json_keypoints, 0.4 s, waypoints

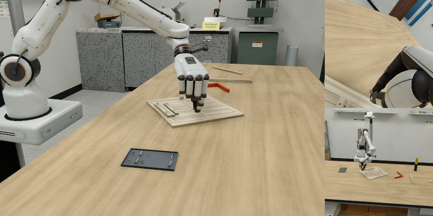R 703 136 830, 5 -8 -100, 55 -83 10, 0, tips 21 58 176, 23 76 178, 9 64 89, -14 61 79, -31 60 72. Base. Camera 857 -805 1167, -28 90 -34, 96 29 -1
{"arm": {"points": [696.3, 145.8, 949.0, 697.0, 144.2, 828.6, 708.1, 127.6, 830.6], "thumb": [21.3, 58.3, 176.4], "index": [23.3, 75.6, 178.1], "middle": [9.0, 64.2, 89.2], "ring": [-14.2, 61.0, 79.4], "little": [-31.1, 59.6, 72.0]}, "base": [0.0, 0.0, 0.000]}

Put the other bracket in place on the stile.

{"arm": {"points": [711.8, 203.2, 936.6, 713.1, 201.8, 816.2, 723.6, 184.9, 818.2], "thumb": [22.4, 64.7, 174.2], "index": [24.2, 69.6, 175.9], "middle": [8.9, 63.5, 89.3], "ring": [-14.7, 61.1, 79.6], "little": [-30.4, 59.3, 72.2]}, "base": [-0.2, 0.0, 0.000]}
